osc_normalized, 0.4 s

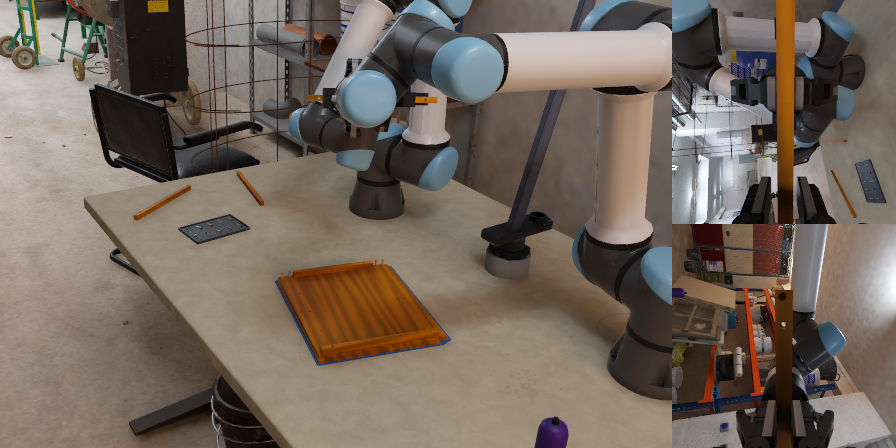R 360 -27 1195, 48 84 25, -12 -22 97, 10. L 441 -26 1207, -48 -84 -26, 13 23 -97, 20. Camera 1157 989 1547, -51 -75 -43, -83 55 4

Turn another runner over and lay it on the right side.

[0.000, 0.000, 0.000, 0.000, 0.000, 0.000, 1.00, 0.000, 0.000, 0.000, 0.000, 0.000, 0.000, 0.99]
